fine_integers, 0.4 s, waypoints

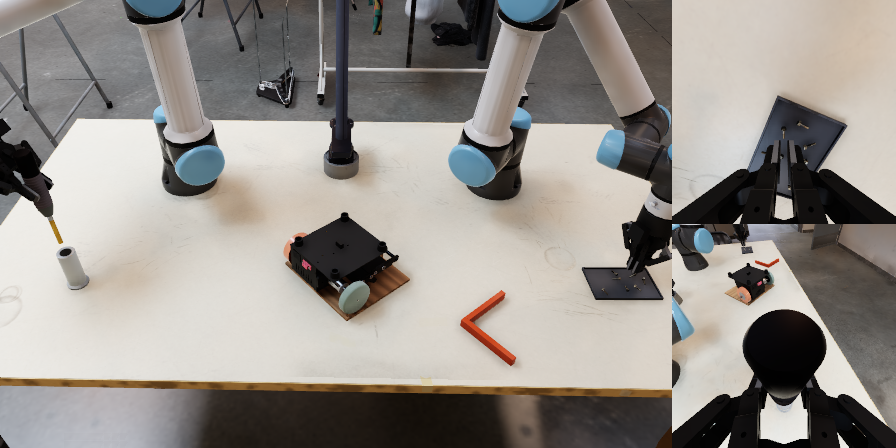R 453 -596 272, 20 76 -62, 97 -26 0, 33. L 416 664 51, 2 -3 -100, 91 41 1, 8. Camera 1334 13 937, -76 -2 -65, -2 100 0
45323,-59608,27168,-19309,-14830,-9240,3293,41591,66381,5064,16919,26075,-189,765

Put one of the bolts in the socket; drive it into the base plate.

45323,-59584,27270,-19307,-14874,-9224,2316,41597,66375,4664,16981,26068,-194,883
